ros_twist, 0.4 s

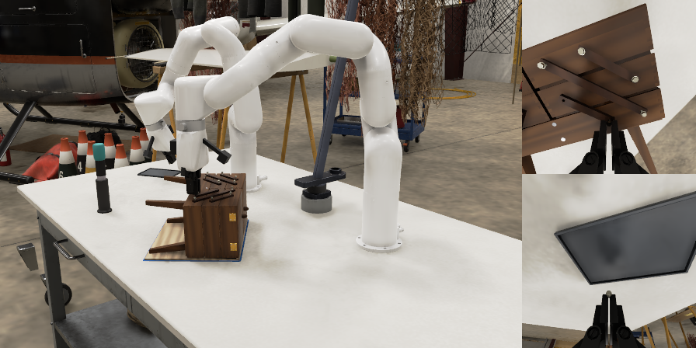R 166 -692 64, -41 -9 -91, 31 -95 -4, 2. L 473 47 184, 1 0 -100, 83 55 1, 6. Camera 1191 1366 635, -56 -78 -27, -81 58 -2

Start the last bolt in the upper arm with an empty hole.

right_twist: {linear: {x: 0.000, y: 0.002, z: 0.038}, angular: {x: 0.00, y: 0.00, z: 0.00}}
right_gripper: {position: 0.000}
left_twist: {linear: {x: -0.023, y: -0.001, z: 0.000}, angular: {x: -0.01, y: 0.00, z: -2.09}}
left_gripper: {position: 0.000}
